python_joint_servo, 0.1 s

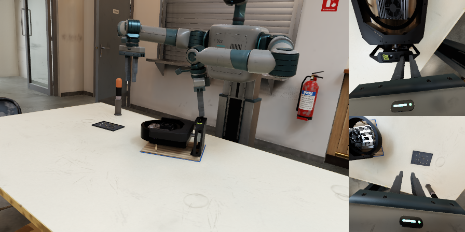R joints 97 62 -92 119 -85 92 47, 516 -340 268, 0 0 -100, 16 -99 0, 27. L joints 82 25 -89 110 -87 97 29, 484 79 176, -21 9 -97, -82 -55 12, 17. Torso joints 734. Base. Camera 1547 690 475, -79 -56 -26, -60 80 8
right.servo_j([1.690, 1.083, -1.610, 2.071, -1.492, 1.599, 0.828])
right.gripper.move(0.027)
left.servo_j([1.429, 0.431, -1.552, 1.912, -1.513, 1.686, 0.499])
left.gripper.move(0.017)
torso.move(0.734)
base.move(0.000, 0.000, 0.000)

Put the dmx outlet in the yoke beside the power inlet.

left.servo_j([1.422, 0.428, -1.558, 1.901, -1.517, 1.686, 0.485])
left.gripper.move(0.000)
